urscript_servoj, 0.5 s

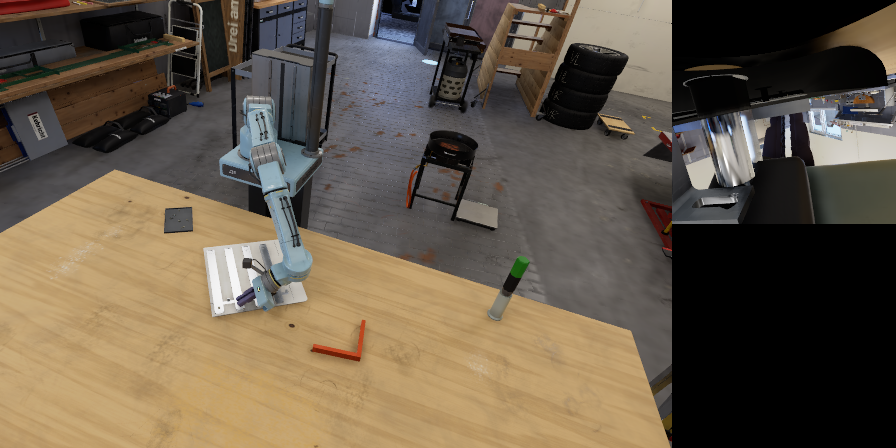R joints -30 84 18 54 -110 89 -72, 682 273 789, 52 -65 -55, 78 63 0, 6. Torso joints 579. Base. Camera 1408 701 1691, -79 -20 -58, -32 94 12
servoj([-0.5189, 1.4619, 0.3191, 0.9488, -1.9189, 1.5483, -1.2593])
rq_move(233)
set_torso([0.579])
set_base([0.000, 0.000, 0.0000])

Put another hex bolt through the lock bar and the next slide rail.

servoj([-0.5150, 1.4549, 0.3207, 0.9734, -1.9192, 1.5417, -1.2424])
rq_move(255)
set_base([0.000, 0.000, 0.0002])
